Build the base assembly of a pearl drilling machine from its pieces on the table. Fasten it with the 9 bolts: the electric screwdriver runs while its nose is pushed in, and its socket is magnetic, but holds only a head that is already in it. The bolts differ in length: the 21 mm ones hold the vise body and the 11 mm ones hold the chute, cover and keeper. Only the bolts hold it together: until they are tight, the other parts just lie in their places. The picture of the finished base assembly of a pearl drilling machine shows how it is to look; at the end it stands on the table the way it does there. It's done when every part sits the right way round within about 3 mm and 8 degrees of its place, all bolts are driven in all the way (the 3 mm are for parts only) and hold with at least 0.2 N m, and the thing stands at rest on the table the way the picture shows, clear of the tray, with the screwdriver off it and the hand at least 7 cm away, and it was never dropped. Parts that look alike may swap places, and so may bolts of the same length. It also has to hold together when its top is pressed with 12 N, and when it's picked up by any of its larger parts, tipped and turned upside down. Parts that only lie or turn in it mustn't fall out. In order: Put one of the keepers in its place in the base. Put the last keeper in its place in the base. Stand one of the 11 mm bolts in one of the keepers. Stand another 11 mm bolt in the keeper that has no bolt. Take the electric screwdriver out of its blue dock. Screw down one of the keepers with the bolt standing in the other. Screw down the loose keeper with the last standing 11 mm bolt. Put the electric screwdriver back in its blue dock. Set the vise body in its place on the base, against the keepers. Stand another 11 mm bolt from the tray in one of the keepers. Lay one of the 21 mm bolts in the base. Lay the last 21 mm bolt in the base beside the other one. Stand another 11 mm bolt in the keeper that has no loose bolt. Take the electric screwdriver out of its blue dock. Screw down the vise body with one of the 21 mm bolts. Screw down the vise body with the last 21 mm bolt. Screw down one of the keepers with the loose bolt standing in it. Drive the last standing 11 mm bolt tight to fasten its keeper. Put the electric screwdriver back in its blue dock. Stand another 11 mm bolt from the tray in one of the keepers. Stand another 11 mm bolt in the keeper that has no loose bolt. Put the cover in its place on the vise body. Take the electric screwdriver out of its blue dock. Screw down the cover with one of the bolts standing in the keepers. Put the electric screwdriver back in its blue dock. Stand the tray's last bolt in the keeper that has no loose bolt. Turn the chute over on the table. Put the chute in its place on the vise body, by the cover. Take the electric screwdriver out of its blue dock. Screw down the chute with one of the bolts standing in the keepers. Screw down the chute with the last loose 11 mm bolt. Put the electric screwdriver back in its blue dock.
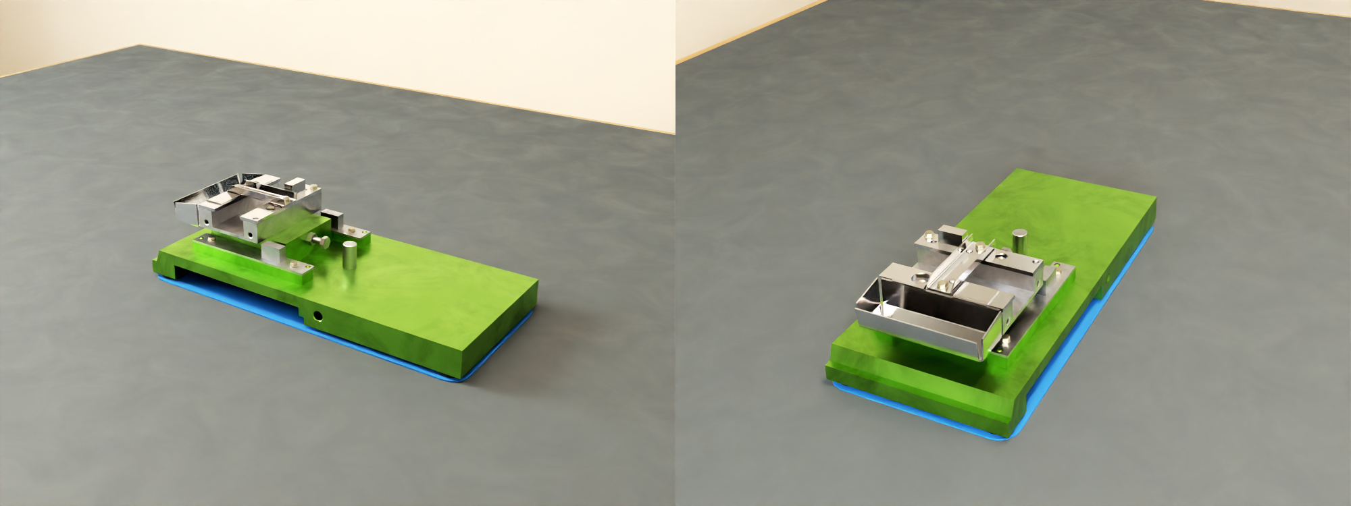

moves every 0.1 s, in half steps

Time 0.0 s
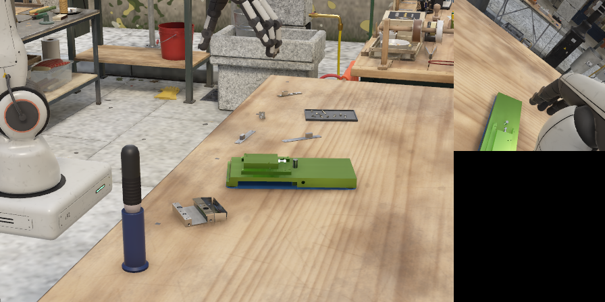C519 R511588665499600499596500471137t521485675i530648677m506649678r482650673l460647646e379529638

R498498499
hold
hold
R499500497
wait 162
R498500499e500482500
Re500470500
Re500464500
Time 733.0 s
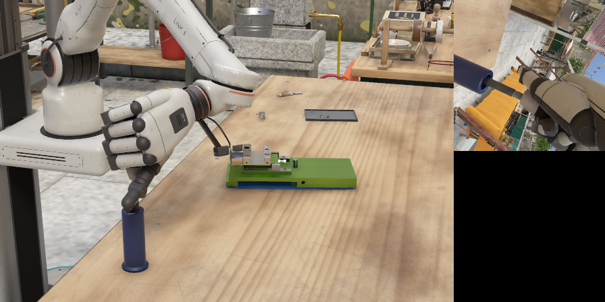C519 R445614550404528504496501400000t593635613i531549591m508549578r484549572l460553582e449540650

R499546502
R498538504
R498526504
R498518504
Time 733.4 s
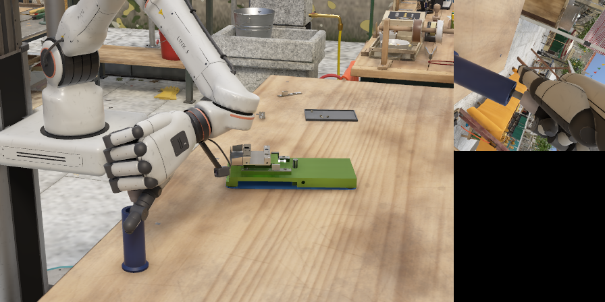C519 R445623550404528504496501400000t593635613i531549591m508549578r484549572l460553582e451543648

R499506502
hold
hold
hold
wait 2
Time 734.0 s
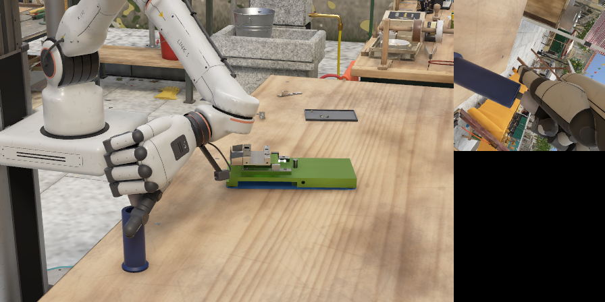C519 R445624549404528504496501400000t593635613i531549591m508549578r484549572l460553582e451543647

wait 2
R497500501
R496504500
R497506501
R497506501
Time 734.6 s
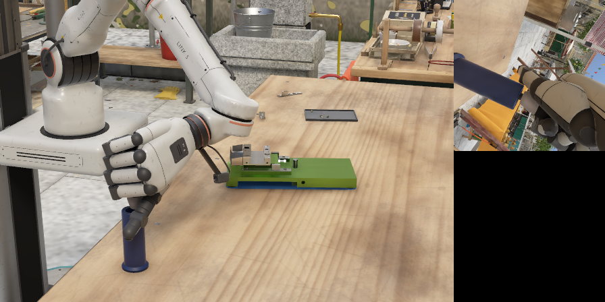C519 R445626549404528504496501400000t593635613i531549591m508549578r484549572l460553582e451544647

R499506502
R498506504
R498494504
R497492503
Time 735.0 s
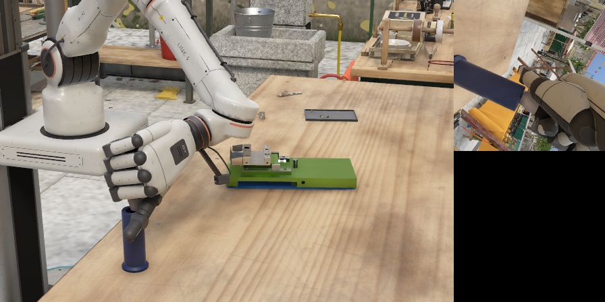C519 R445626549404529505496501400000t593635613i531549591m508549578r484549572l460553582e451544647

hold
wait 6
R498498504500500500500i500501497m499502499r500501499l500501500
Ri500508517m499505521r500502521l500504514
Ri500533546m499524558r500519555l498522537
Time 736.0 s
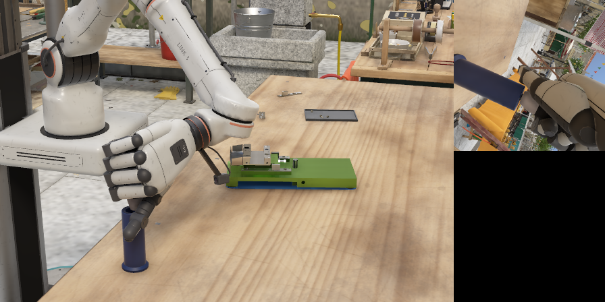C519 R445626549404528505496501400000t592636613i531550596m508549583r484548577l460554586e451544647

Ri502555549m499560570r498558572l496540542
Ri502559535m498567552r497564552l494541529
Ri502533512m497542521r498542520l497523510
Ri501513503m501517505r499514503l499507502
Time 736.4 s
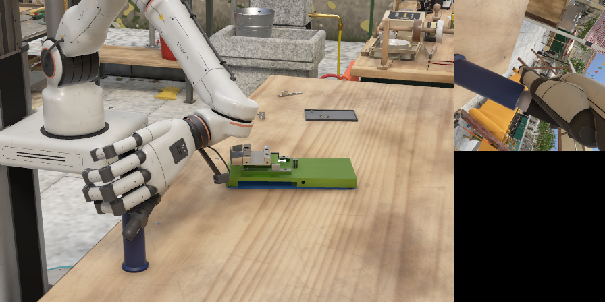C519 R445626549404529504496501400000t591636613i533612648m506615657r481610650l455597629e451544647

hold
Rt500500501
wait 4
Rt500500499
hold
hold
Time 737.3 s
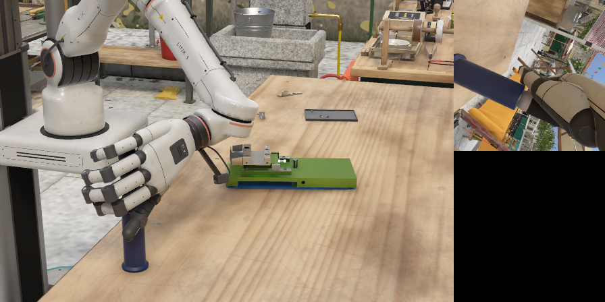C519 R445626549404529504496501400000t591636613i533614649m507619657r481612651l455597629e451544647

R500496500
R521490491499500502500
R549484482
R568478483500500504500
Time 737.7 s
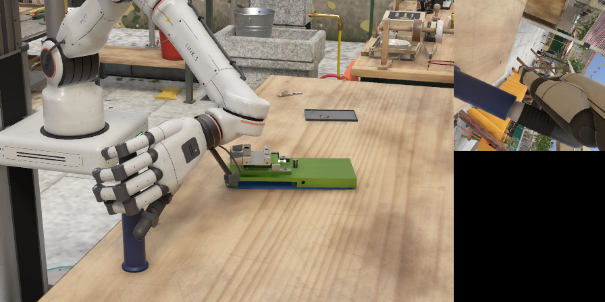C519 R452624546404528505496501400000t591636613i533614649m507619657r481612651l455597629e454547645

R572476489
R570476493498498504500r500499500
R568474494
R569472496499500502500
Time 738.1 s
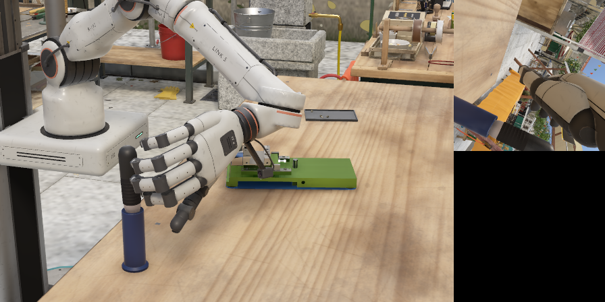C519 R467619544403525504496501400000t592636613i533614649m507619657r481611651l455597629e461556644

R571472497
R559476499
R546478500
R523486501
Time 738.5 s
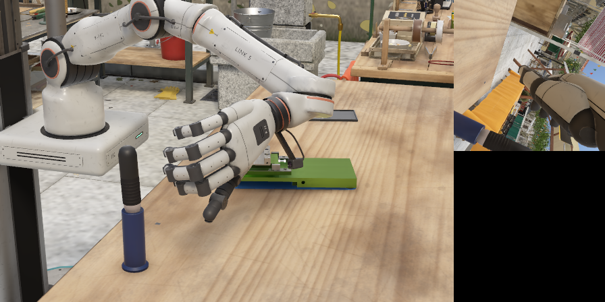C519 R480614544403525504496501400000t592636613i533614649m507619657r481611651l455597629e468566643

R506494502
R499498502
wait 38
Ri500500501
Rt510487508i498503509m500494499r500499499
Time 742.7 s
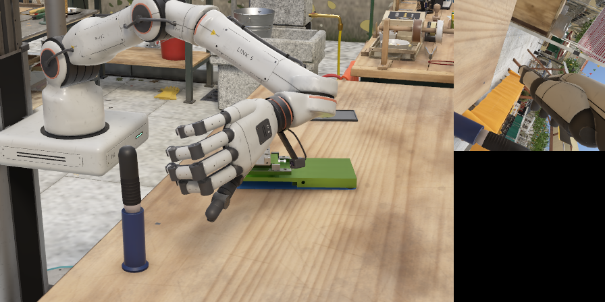C519 R480614544403525504496501400000t592636613i533614649m507619657r481611651l455597629e468567643

Rt516448535i495514523m500474490r500485495l501494499
Rt492405556i491526525m501455473r502462477l504482493
Rt438379554i491527515m502454458r504454458l510467477
Rt425404528i494515504m503472463r504467458l511467464
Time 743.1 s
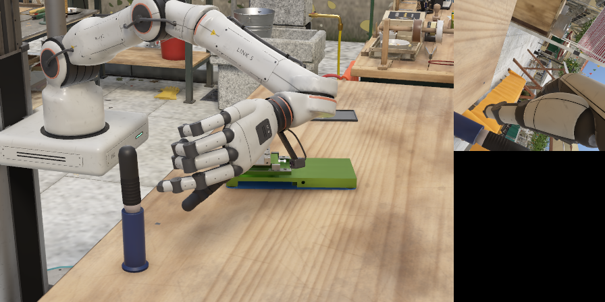C519 R480614544403525504496501400046t584541672i524643677m507573629r483572626l457575620e468567643

Rt444451506i498505499m502489479r502485473l514479471
Rt478476496i499501500m500497491r501496488l507493481
Rt487490497r500498492l502499492
Rl501500495
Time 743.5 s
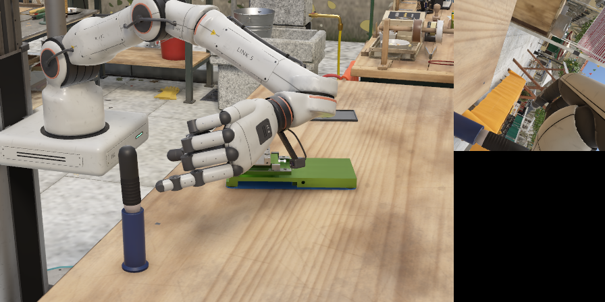C519 R480614544403525504496501400098t527486676i522648676m509562606r486558597l470555587e468567643

hold
hold
hold
R512494507500498500500t500505501i500488502
R540490519501496498500t500510501i500482502
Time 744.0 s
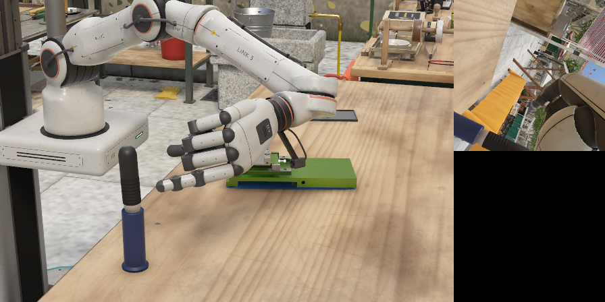C519 R481614544403525504496501400097t521486676i521645677m509562606r486557594l470555585e469567643

R567488532500490496500t500513501i500484501
R581490545499484491500t500513500i500488500
R589490557501476487500t500512500i500488500
R589492561502472486500t500512500i500488500
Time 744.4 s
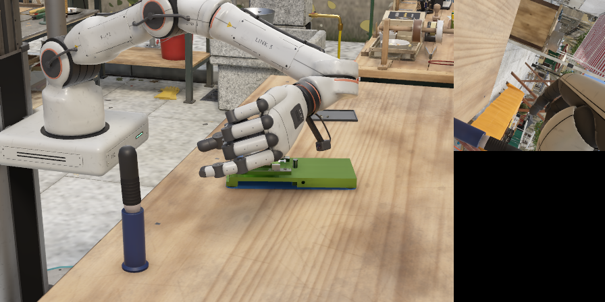C519 R498612552405531492508501400069t522503677i522624678m509562606r486557594l470555585e473565650

R587492562500470485500t500512500i500489500
R582492563503468484500t500511500i500495500
R581492565505468483500t500499500i500499500m500500499
R581492566506468481500t500508500i501489499m500500497r500501498l500501498
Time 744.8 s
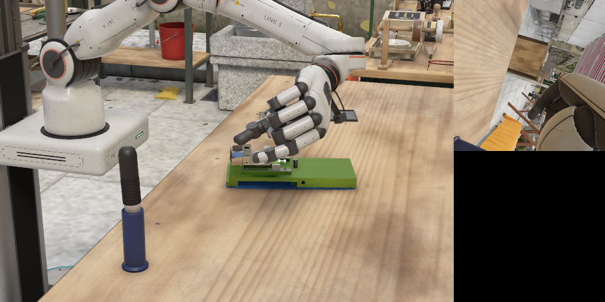C519 R518612564413540472531501405052t522515677i522614678m509562606r486557594l470555585e474554662

R578494568508466482500t501522498i502475497m500499495r500500496l501500496
R570496566510466482500t502538494i503463492m500500495r500500496l501501496
R565496567510468482500t500497500i499511501m500500503r500500502l500500502
R565496568510468482500t499483502m500500503r500500503l500500503
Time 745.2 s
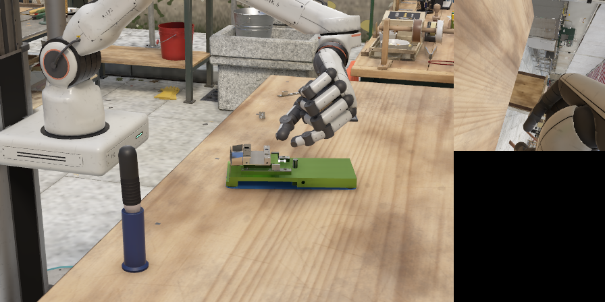C519 R535612578428552454554501416013t523541674i523588674m509562602r486557591l470556582e470544672

R565496573511466483500m500500503
R562494574513466484500m500500501r500500501
R558496574514468487500
R558500574514468487500
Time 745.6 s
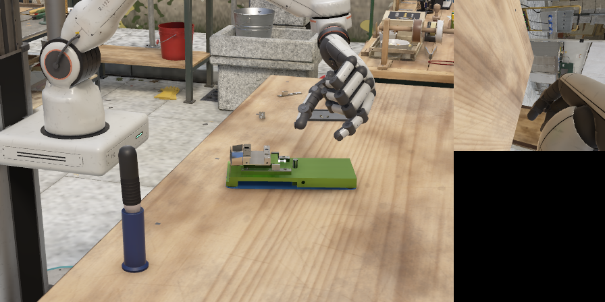C519 R551612593446562443573501432047t522519677i522613678m509562605r486557594l470556585e464536680

R555502575514466487500
R550500582516466487500
R546500582517466490500
R544502575517468490500
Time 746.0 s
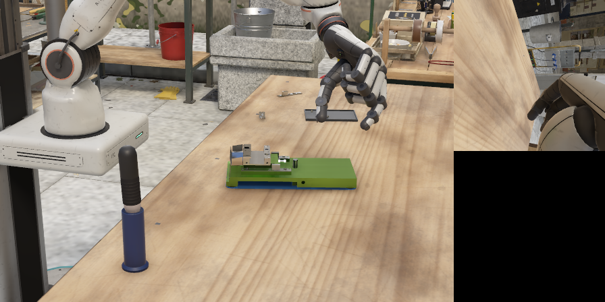C519 R564613610466571439588501453047t522519677i522613678m509562605r486557594l470556585e459530686

R542504576519468491500
R541504582518466493500
R539504588518466493500
R537502594519466495500
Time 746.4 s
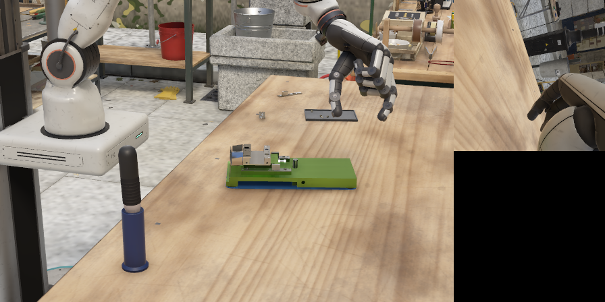C519 R575615629485580442597501476047t522519677i522613678m509562605r486557594l470556585e455527689

R533502592519466495500
R532502594519466495500
R528506592520468498500
R528506592520466500500
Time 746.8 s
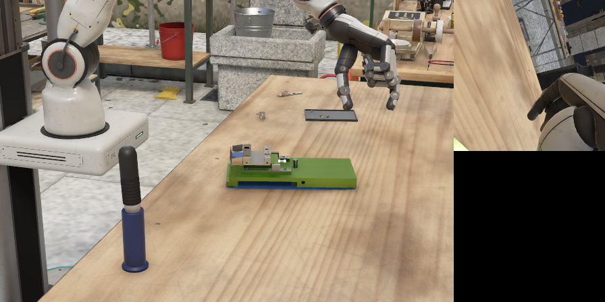C519 R584616650500587450600501501047t522519677i522613678m509562605r486557594l470556585e453526692

R525506591520468500500
R520506591519468501500
R517506589519468501500
R516510591520468504500
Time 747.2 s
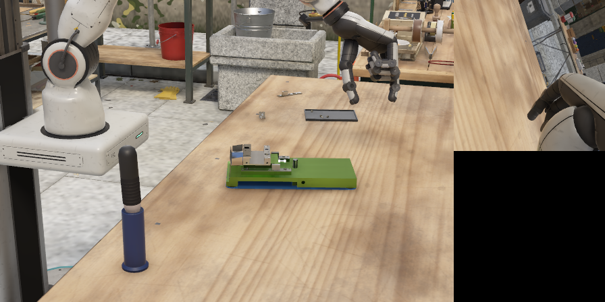C519 R589618671509592462597501525047t522519677i522613678m509562605r486557594l470556585e454526693

R514512595519468506500
R512514601519468506500
R509512603517468505500
R506514600517470507500
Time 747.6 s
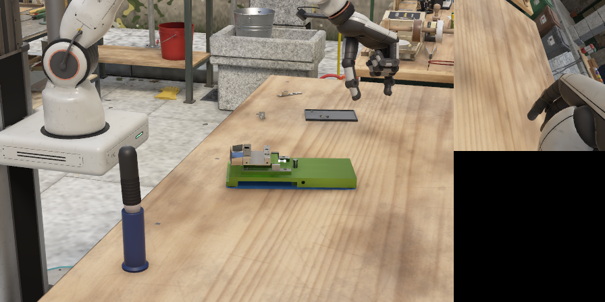C519 R593621694512596475588501548047t522519677i522613678m509562605r486557594l470556585e459529695

R504516595517472507500
R504520595517472507500
R501520596514472508500
R495522594513472510500
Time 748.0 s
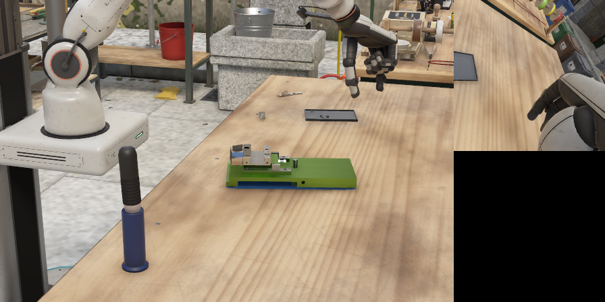C519 R594626716510599486576501565047t522519677i522613678m509562605r486557594l470556585e465534698

R492524590513474510500
R489526593511474509500
R484528589510478508500
R480530589510480508500
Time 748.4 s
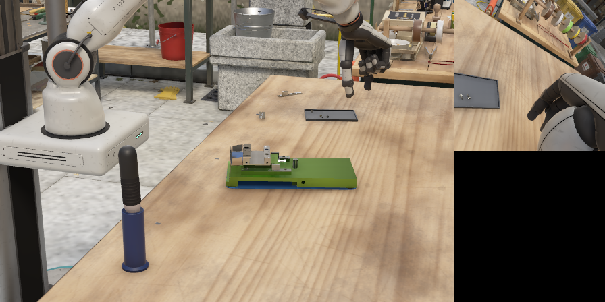C519 R592632737505600494562501578047t522519677i522613678m509562605r486557594l470556585e472541703

R476534588508482506500
R474540587507486505500
R476548579505492504500
R482556564
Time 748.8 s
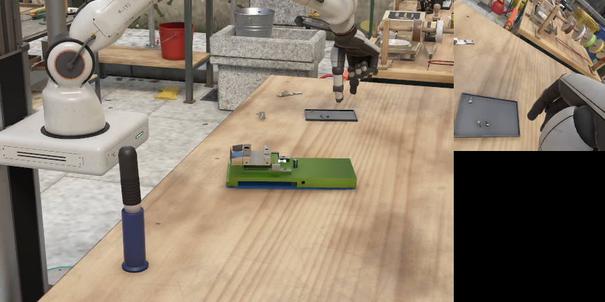C519 R587641756501600498553501585047t522519677i522613678m509562605r486557594l470556585e476545709

R488556545
R495548526
R499530508
hold
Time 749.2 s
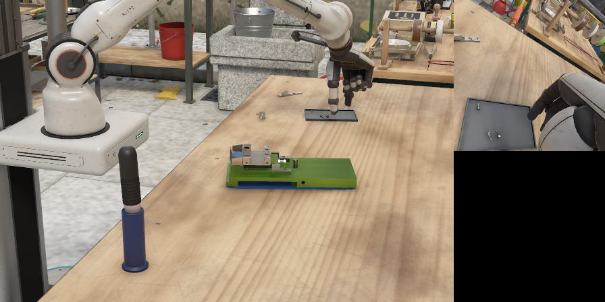C519 R586651763500600499553501585047t522519677i522613678m509562605r486557594l470556585e478549712

hold
hold
R498498499
hold
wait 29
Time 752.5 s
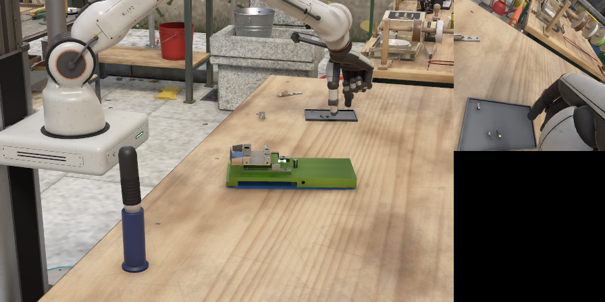C519 R586651763501600499554500584047t522519677i522613678m509562605r486557594l470556585e478549712

R495496507503500497500
R491488522511500494500
R486486533517498490500
R485494535518498488500
